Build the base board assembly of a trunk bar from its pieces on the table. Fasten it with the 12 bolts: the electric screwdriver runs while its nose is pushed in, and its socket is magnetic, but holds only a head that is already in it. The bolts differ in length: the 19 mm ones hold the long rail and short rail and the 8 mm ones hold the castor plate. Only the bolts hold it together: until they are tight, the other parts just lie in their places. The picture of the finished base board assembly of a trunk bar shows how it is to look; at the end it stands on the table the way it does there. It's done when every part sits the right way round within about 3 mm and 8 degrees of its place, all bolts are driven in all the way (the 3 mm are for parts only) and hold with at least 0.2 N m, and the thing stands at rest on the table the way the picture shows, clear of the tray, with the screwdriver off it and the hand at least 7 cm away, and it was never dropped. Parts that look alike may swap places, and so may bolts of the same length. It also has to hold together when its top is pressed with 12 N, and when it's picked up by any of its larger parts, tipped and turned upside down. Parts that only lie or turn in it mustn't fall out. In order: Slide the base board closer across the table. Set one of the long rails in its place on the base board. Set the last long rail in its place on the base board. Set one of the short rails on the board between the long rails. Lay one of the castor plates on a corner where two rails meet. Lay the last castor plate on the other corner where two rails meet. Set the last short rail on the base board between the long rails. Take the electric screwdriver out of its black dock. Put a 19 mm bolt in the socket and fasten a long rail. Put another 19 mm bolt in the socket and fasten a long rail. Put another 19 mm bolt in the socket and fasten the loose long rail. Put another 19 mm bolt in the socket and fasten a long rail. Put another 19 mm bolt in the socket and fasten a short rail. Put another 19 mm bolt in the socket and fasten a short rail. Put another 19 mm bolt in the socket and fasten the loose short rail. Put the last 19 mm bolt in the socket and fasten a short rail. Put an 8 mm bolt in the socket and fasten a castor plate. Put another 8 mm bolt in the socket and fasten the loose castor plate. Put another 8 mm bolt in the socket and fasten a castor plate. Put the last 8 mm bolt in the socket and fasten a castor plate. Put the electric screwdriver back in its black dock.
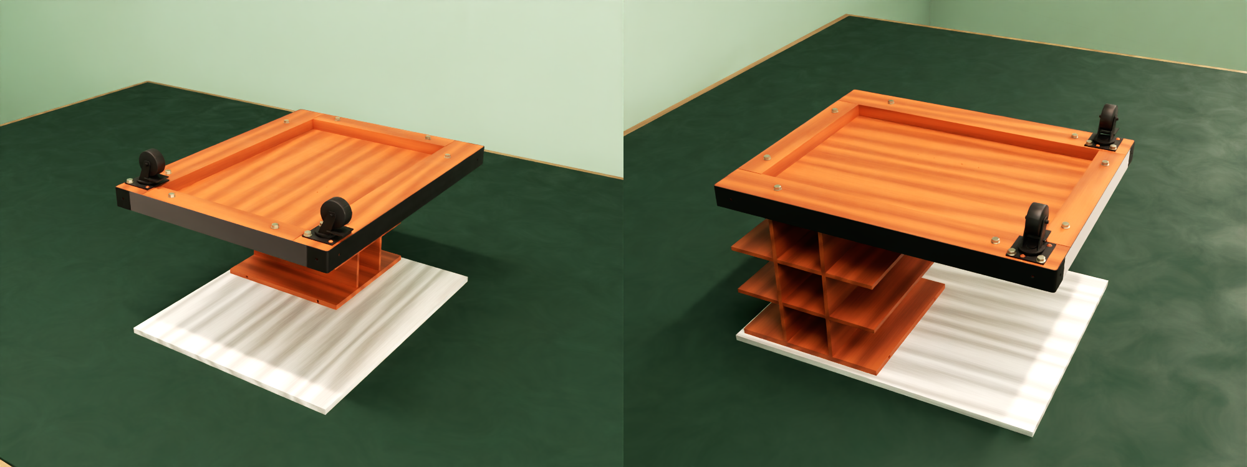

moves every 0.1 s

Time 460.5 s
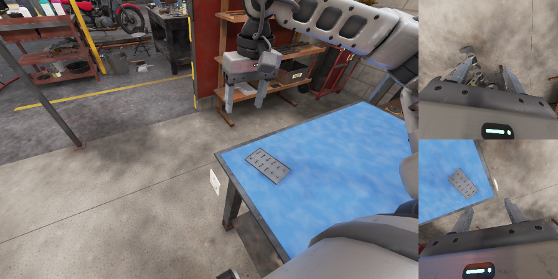C546 R523562341500600500404500472070e590524319 L398562275501600500509500600070e375521208 E476545

R515500498500503500500 L507500513500503500500 B499500504
R513500498500503500500 L506500512500503500500 B495500500
R510500498500503500500 L505499509500503500500 B488500499
R506500498 L503499505 B481500500
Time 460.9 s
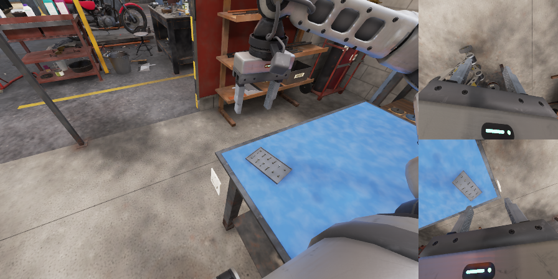C546 R529562339500600500403500477070e595525315 L400562280501600499514501599070e375519214 E476545

R503499498 B474500500
B467500500
B461500500
B455500500
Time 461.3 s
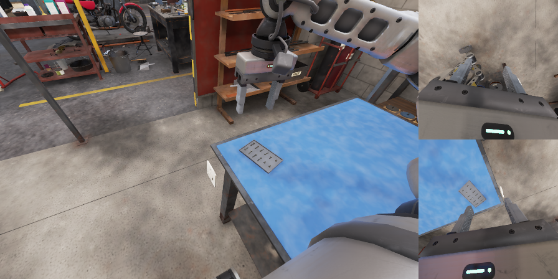C546 R530562339500600500403500478070e596525315 L401562281501600499514501599070e375519214 E476545

B450500499
L501500500 B445500499
R501500499 B441500499
R500500500 B436500500
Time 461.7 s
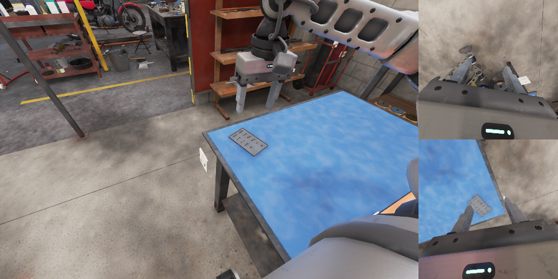C546 R530562339500600500403500478070e596525315 L401562281501600499514501599070e375519215 E476545

L500500499 B433500500
B430500499
R501500499 L500500500 B428500499
B427500499
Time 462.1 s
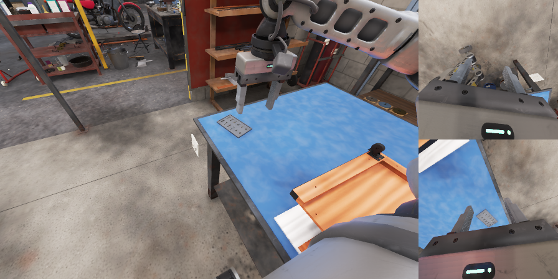C546 R530562339500600500403500478070e596525315 L401562281501600499514501599070e375519214 E476545

B426500499
B426500499
B427500500
R499500500 B428500500
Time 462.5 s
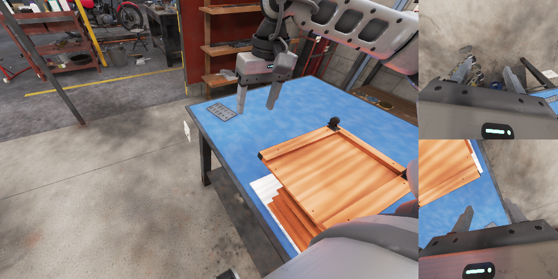C546 R530562339500600500403500478070e597525312 L401562281501600499514501599070e377519211 E475545

R499500501 B430500499
R500500500 B433500499
B436500499
B440500500
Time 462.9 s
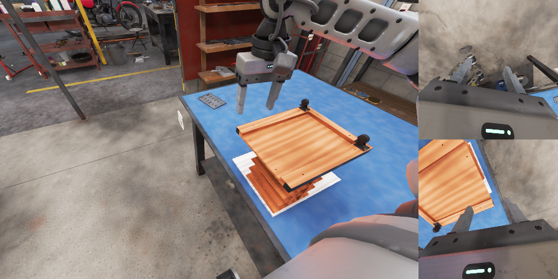C546 R530562339500600500403500478070e595525315 L401562281501600499514500599070e375519215 E475545

B444500500
R499500501 B449500499
R500500501 B455500499
B461500500
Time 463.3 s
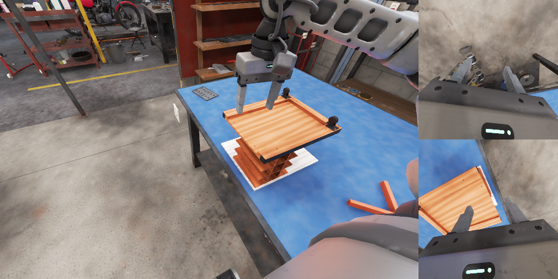C546 R530562339500600500403500478070e595525316 L401562281501600500514500599070e375519215 E475545

L499500500 B467500500
R499500501 B473500500
B480500500
B487500500
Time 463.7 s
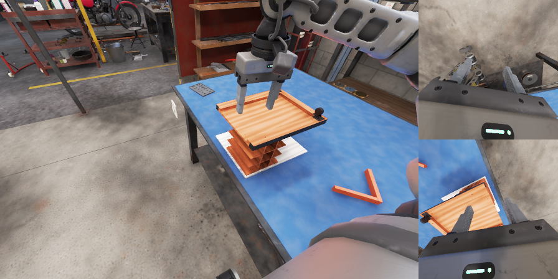C545 R530562339500600500403500478070e595525316 L401562281501600500514500599070e375519215 E475545

B494500499
R501501500 L500500502 B499500496
R504501499500501500500 L502500505500501500500 B500500487
R510500498500503500500 L506500510500503500500 B500500476
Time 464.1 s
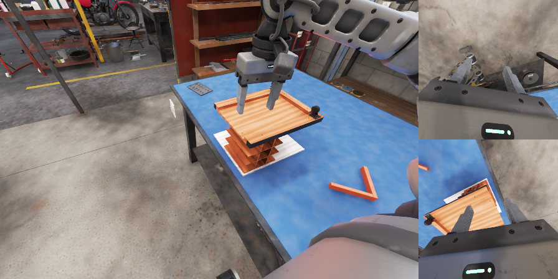C546 R530562339500600500403500478070e597525314 L401562281501600499514500599070e375519216 E476545

R517500496500504500500 L509500514500504501500 B500500465
R519500496500505500500 L510500516500505501500 B500500456
R518500496500505500500 L510501516500505500500 B500500447
R517500495500504500500 L510500515500504500500 B499500439
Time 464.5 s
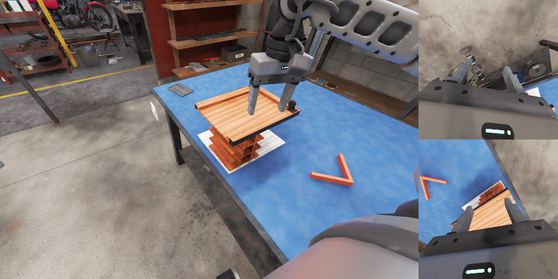C546 R538562337500600500401500485070e602526310 L405562288500600499521501598070e377518222 E476545

R517500495500504500500 L510500514501504500500 B499500432
R515500495500503500500 L509499512501504500500 B500500426
R512500495500503500500 L508500510500503500500 B500500422
R509500497 L506500508500502500500 B500500420
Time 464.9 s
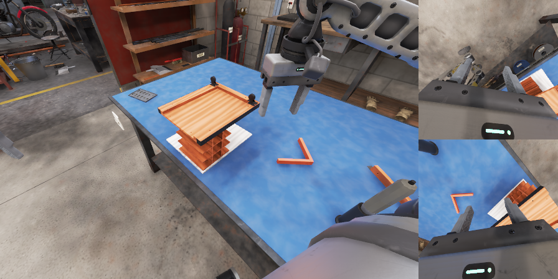C546 R544562335500600500401500490070e607527305 L409562293500600500526500596070e378517229 E475545

R507500498500502500500 L504500505 B500500419
R504500498 L502500503500501500500 B500500420
B500500422
R498500501 L499500499 B500500425
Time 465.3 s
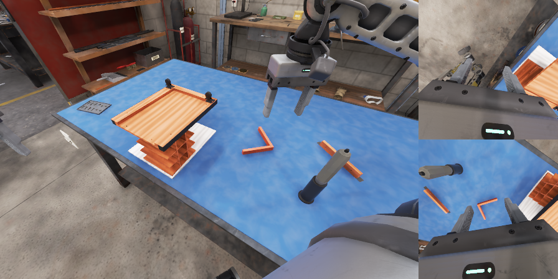C546 R546562334499600500400500491070e608528303 L410562295500600499528501596070e378516231 E475545

R496500502500499500500 L497500496501499500500 B500500430
R493500502500498500500 L495500494501498500500 B500500436
R490499503500497500500 L494500491500497500500 B500500444
R487499504500497499500 L493500490500497500500 B500500452
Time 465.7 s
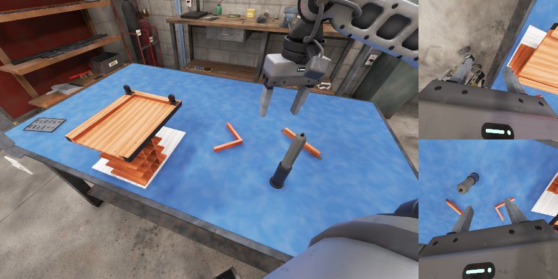C546 R543562335499600500401499489070e606527306 L408562292500600500525500597070e378517228 E475545

R485500505500497499500 L491500488500496500500 B500500462
R484500505500496500500 L490500486500496500500 B500500472
R482500505500495500500 L490500484500496500500 B500500483
R480500505500495500500e485495512 L489500483500495500500
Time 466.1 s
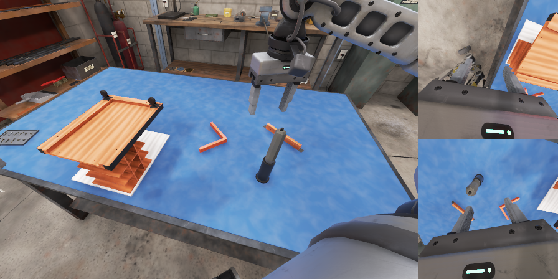C546 R536562338500600500401500483070e600526311 L404562287500600500520500598070e376518221 E475545

R481500504500496500500 L490500483500495500500e498501480
R485499503500497500500e489497509 L492500486500496500500
R492500502500498500500 L496499492
R497502501
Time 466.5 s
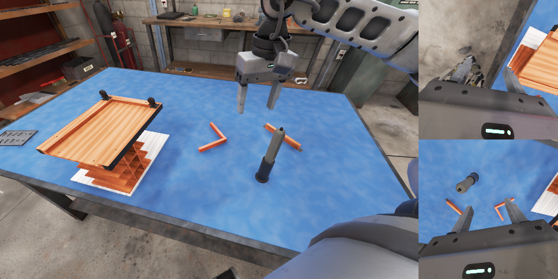C546 R530562339500600500402500479070e596525315 L401562281500600500514500599070e375519215 E476545

hold
hold
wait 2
R500500500500499500500
R500500500500500500500
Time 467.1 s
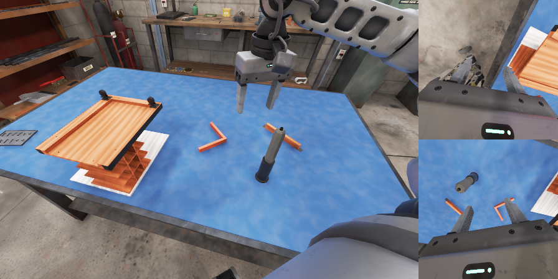C546 R530562339500600500402500478070e595524315 L401562281500600500514500599070e375519214 E475545

hold
hold
E498500
E484500
E460500
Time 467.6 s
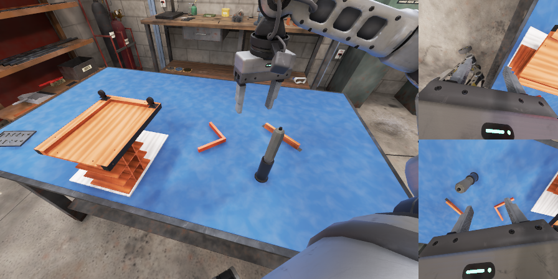C546 R529562339500600500402500478070e595525316 L401562280500600500514500599070e375519214 E475545

E438500
E433500
E451500
hold
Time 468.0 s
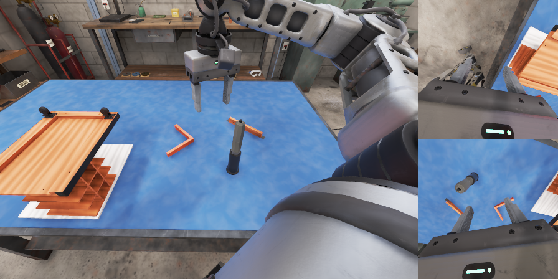C546 R501562343500600500411500454070e570525337 L391562253500600500488500599070e384519182 E460545

hold
hold
hold
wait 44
R501501501
